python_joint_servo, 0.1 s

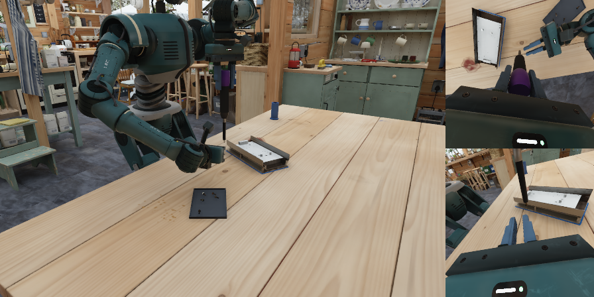R joints 49 50 -79 70 -27 78 -116, 412 -177 82, -26 94 -23, 96 26 0, 14. L joints 110 -13 -100 64 -66 87 50, 426 -146 288, -1 1 -100, -42 -91 0, 35. Torso joints 396. Base. Camera 939 -918 436, -52 77 -36, 83 56 0
right.servo_j([0.860, 0.872, -1.373, 1.228, -0.478, 1.357, -2.024])
right.gripper.move(0.014)
left.servo_j([1.915, -0.235, -1.740, 1.113, -1.155, 1.514, 0.869])
left.gripper.move(0.035)
torso.move(0.396)
base.move(0.000, 0.000, 0.000)

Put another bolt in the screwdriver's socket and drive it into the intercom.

right.servo_j([0.904, 0.876, -1.380, 1.193, -0.544, 1.410, -2.049])
right.gripper.move(0.017)
left.servo_j([1.894, -0.155, -1.746, 1.124, -1.183, 1.516, 0.707])
left.gripper.move(0.000)
